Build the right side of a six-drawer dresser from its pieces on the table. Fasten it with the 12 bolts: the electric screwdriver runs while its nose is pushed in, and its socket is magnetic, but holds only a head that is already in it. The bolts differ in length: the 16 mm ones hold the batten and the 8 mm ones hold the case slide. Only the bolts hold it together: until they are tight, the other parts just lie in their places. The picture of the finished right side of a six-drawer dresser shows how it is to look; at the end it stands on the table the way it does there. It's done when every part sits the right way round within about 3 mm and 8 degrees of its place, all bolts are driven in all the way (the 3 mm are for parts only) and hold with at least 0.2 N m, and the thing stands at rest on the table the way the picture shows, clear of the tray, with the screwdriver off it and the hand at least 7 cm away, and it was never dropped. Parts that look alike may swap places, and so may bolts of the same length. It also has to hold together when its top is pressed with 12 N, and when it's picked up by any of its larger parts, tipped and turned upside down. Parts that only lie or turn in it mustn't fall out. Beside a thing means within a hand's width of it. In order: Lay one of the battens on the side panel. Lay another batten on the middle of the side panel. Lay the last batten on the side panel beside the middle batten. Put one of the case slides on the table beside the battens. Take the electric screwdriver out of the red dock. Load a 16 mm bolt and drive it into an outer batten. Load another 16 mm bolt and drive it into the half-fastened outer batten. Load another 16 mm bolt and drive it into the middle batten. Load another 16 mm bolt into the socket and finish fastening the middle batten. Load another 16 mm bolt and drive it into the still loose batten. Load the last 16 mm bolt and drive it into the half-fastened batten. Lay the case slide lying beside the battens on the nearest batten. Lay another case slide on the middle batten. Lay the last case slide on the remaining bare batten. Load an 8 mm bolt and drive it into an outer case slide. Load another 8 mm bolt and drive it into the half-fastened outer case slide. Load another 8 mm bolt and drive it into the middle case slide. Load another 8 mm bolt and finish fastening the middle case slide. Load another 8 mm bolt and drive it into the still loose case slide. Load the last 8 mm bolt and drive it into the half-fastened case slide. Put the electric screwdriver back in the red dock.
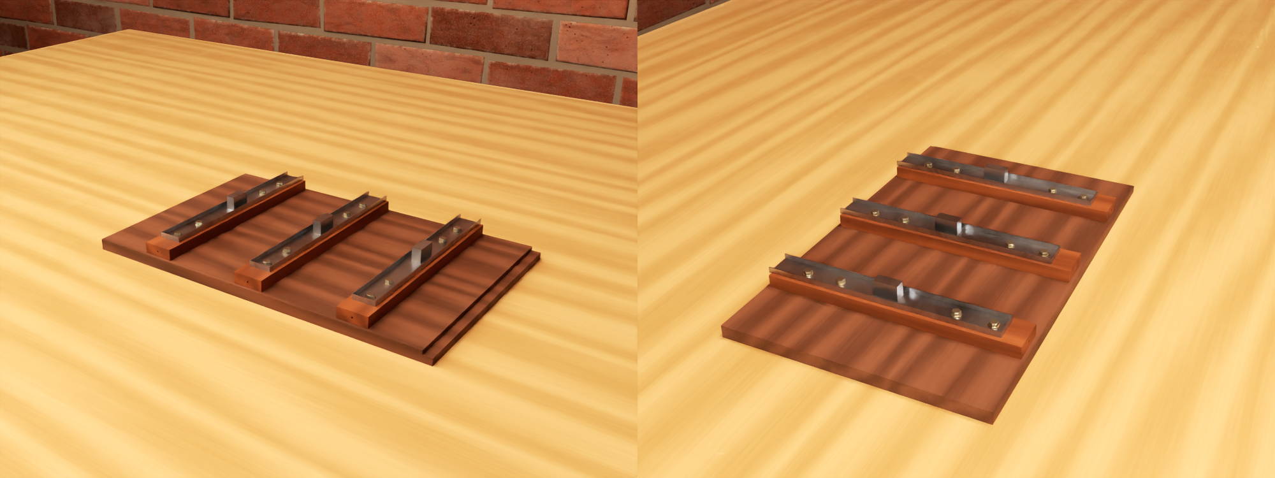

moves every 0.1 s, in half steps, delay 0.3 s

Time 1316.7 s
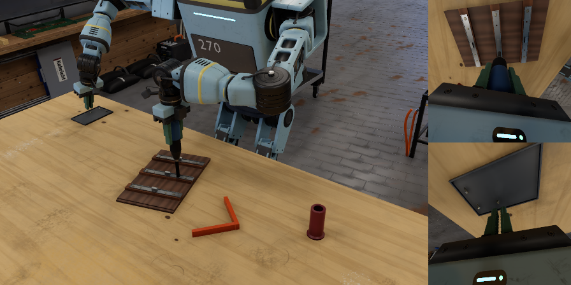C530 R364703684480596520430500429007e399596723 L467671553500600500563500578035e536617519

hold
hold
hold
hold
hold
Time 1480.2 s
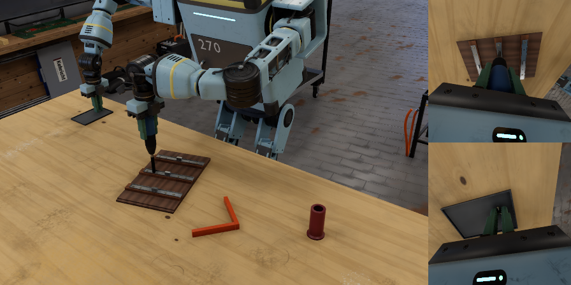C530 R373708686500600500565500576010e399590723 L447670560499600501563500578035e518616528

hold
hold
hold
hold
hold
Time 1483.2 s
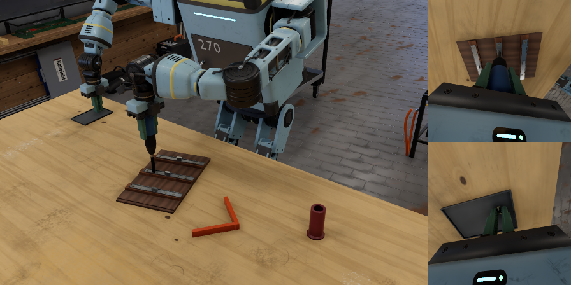C530 R373708686500600500565500576010e399590723 L447670560499600500563500578035e518616528

hold
hold
hold
hold
hold
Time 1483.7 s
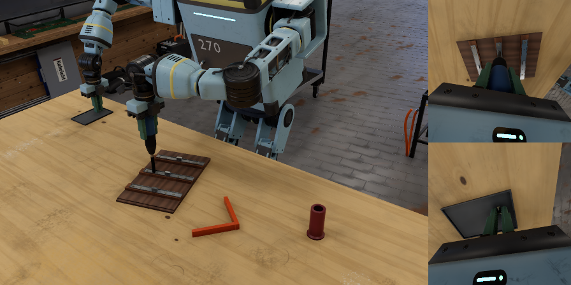C530 R373708686500600500565500576010e399590723 L447670560499600500563500578035e518616528

hold
hold
hold
hold
hold
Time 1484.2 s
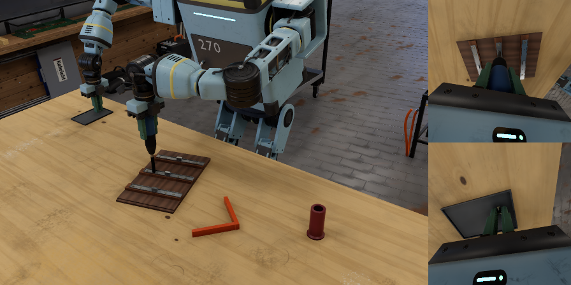C530 R373708686500600500565500576010e399590723 L447670560499600500563500578035e518616528

hold
hold
hold
hold
hold
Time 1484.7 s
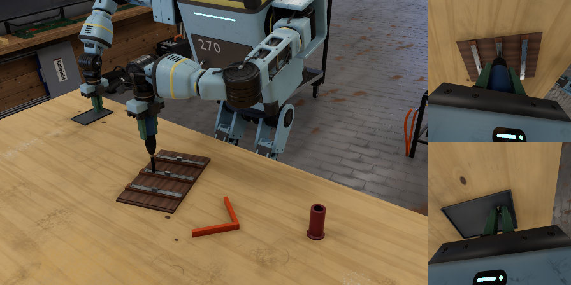C530 R373708686500600500565500576010e399590723 L447670560499600500563500578035e518616528

hold
hold
hold
hold
hold
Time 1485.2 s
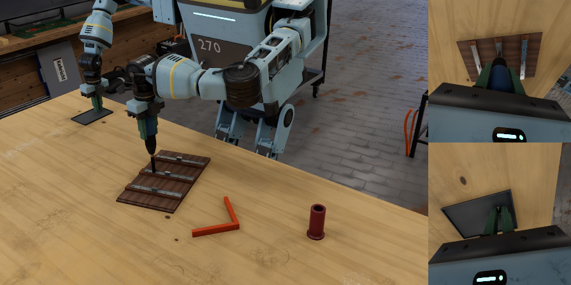C530 R373708686500600500565500576010e399590723 L447670560499600500563500578035e518616528

hold
hold
hold
hold
hold
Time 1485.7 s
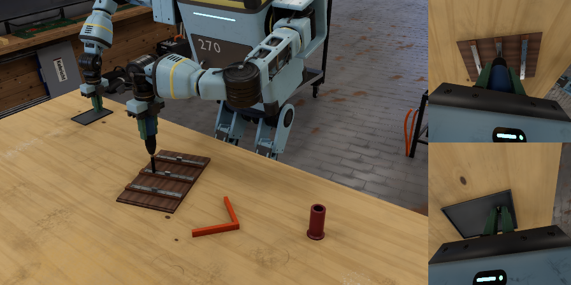C530 R373708686500600500565500576010e399590723 L447670560499600500563500578035e518616528

hold
hold
hold
hold
hold
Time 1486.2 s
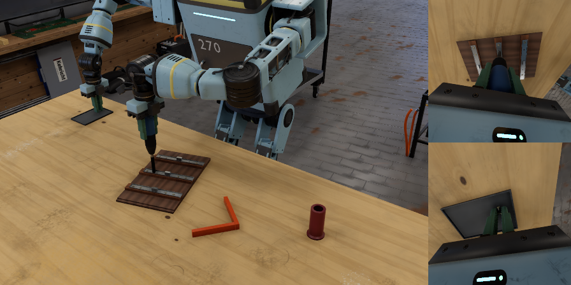C530 R373708686500600500565500576010e399590723 L447670560499600500563500578035e518616528

hold
hold
hold
hold
hold
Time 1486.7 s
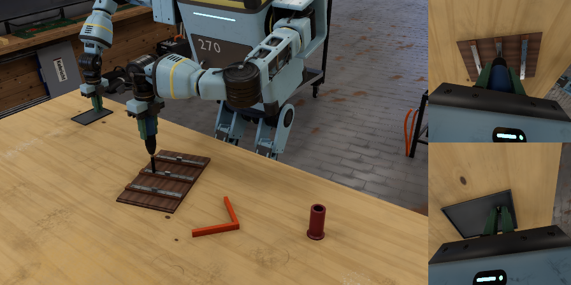C530 R373708686500600500565500576010e399590723 L447670560499600500563500578035e518616528

hold
hold
hold
hold
hold
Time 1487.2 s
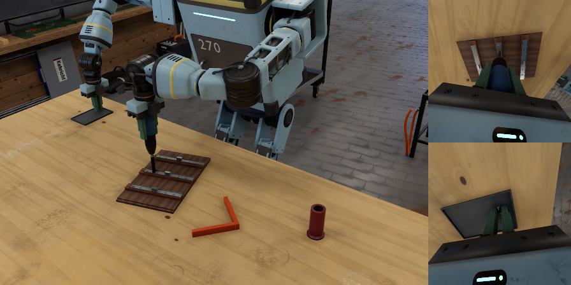C530 R373708686500600500565500576010e399590723 L447670560499600500563500578035e518616528

hold
hold
hold
hold
hold
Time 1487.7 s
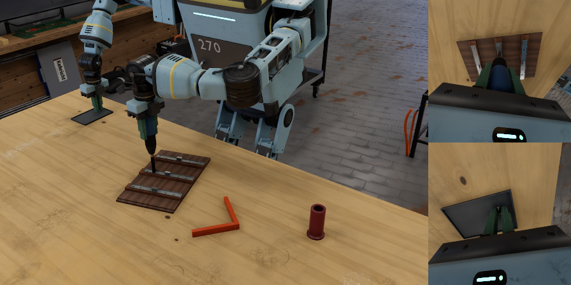C530 R373708686500600500565500576010e399590723 L447670560499600500563500578035e518616528

hold
hold
hold
hold
hold
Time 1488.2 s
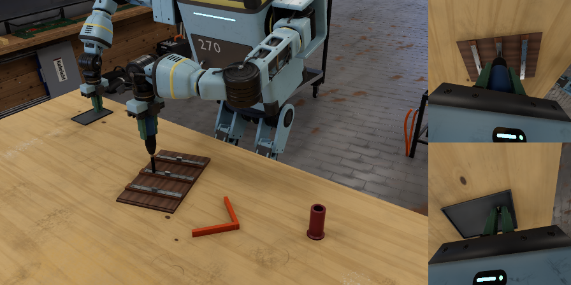C530 R373708686500600500565500576010e399590723 L447670560499600500563500578035e518616528

hold
hold
hold
hold
hold
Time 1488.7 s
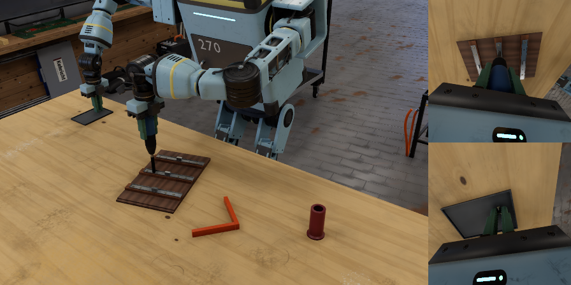C530 R373708686500600500565500576010e399590723 L447670560499600500563500578035e518616528

hold
hold
hold
hold
hold
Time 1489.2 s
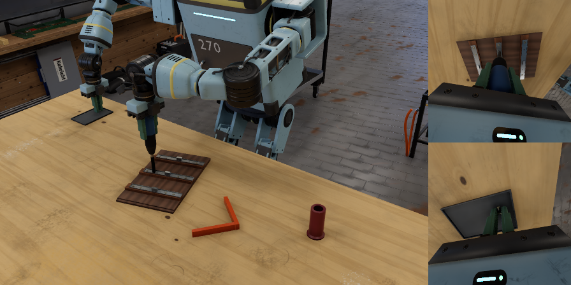C530 R373708686500600500565500576010e399590723 L447670560499600500563500578035e518616528

hold
hold
hold
hold
hold
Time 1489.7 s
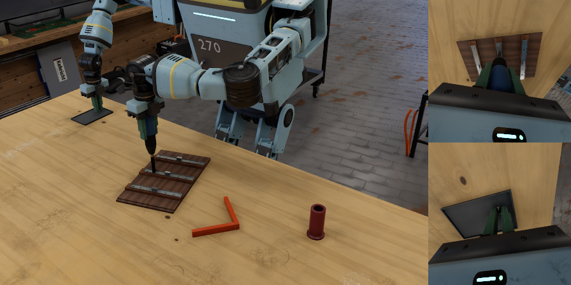C530 R373708686500600500565500576010e399590723 L447670560499600500563500578035e518616528

hold
hold
hold
hold
hold
